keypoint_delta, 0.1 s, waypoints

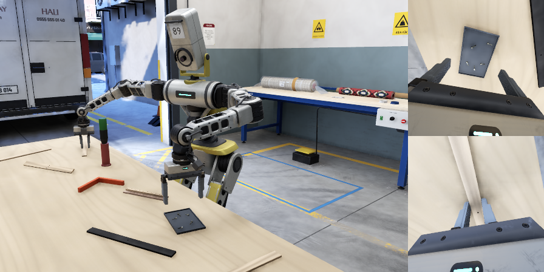R -701 533 1924, -1 100 0, 96 1 29, 26. L -71 459 1027, 0 100 0, -92 0 -39, 110. Base. Camera 1306, 0 24 97, 100 1 0

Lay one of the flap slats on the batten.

R501479499509501504490501498 L500500500500500500500500500 B500500500
